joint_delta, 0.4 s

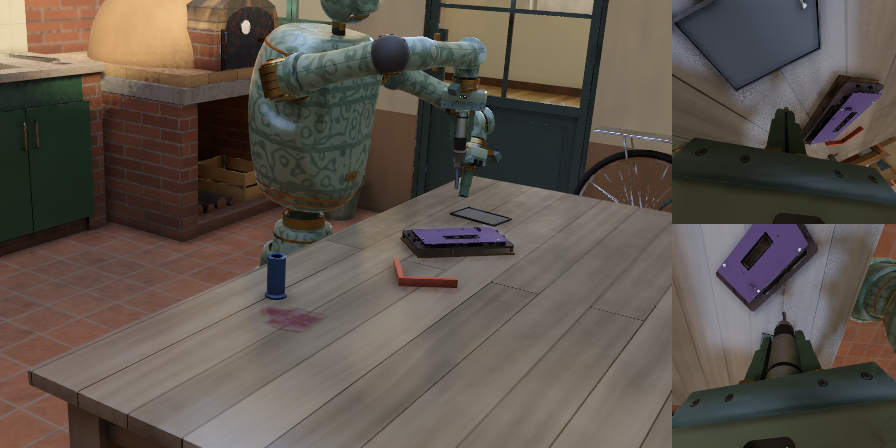R joints 117 5 -97 88 -105 103 -59, 456 43 261, 0 0 -100, -95 -31 0, 31. L joints 59 56 -65 119 -125 76 80, 432 155 82, 8 -47 -88, 70 -60 39, 2. Torso joints 275. Base. Camera 1324 -1947 692, -50 81 -30, 84 54 5

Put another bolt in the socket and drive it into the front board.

R501495501494501502499490 L457520518482625353163498 B500500500
